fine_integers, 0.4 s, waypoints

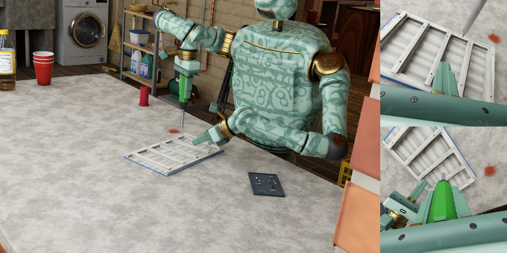R 517 -73 972, -1 1 -100, -33 -94 0, 31. L 522 6 820, 22 -78 -59, -96 -29 2, 0. Base. Camera 1643 1023 1415, -69 -64 -34, -70 70 9
51745,-7315,97152,-30921,5287,92,3067,52173,635,81971,19218,-14193,9664,0,0,0,0

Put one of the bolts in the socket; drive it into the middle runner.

55205,-11336,93815,-30704,6764,76,2070,54052,-821,80154,20311,-14298,9463,5,0,-57,2
